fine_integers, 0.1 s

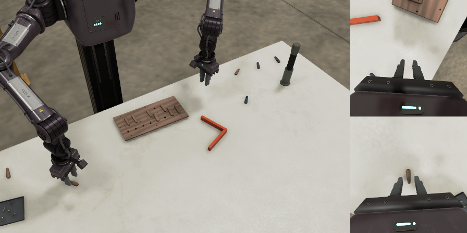R 541 -366 38, 0 0 -100, 63 -78 0, 32. L 390 328 92, 0 -1 -100, -98 -18 0, 21. Base. Camera 1348 -391 1148, -58 34 -74, 51 86 0
54100,-36628,3800,-29619,-10430,54,3200,38951,32758,9242,24053,-20115,61,2120,0,0,0

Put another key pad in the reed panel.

54066,-36592,3486,-29656,-10406,20,3200,38930,32755,9251,24048,-20111,56,2120,0,0,0
